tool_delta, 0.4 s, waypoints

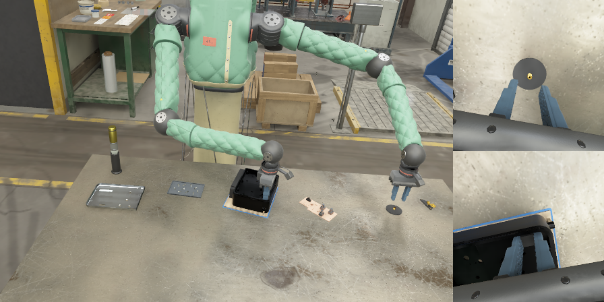R 216 968 1285, 1 100 0, -31 1 -95, 18. L 777 973 1320, 0 100 -1, -100 0 4, 34. Base. Camera 1041, 3 51 86, 100 -5 0

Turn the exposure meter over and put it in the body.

R500499502500500500482 L500500500499499500500 B500500500
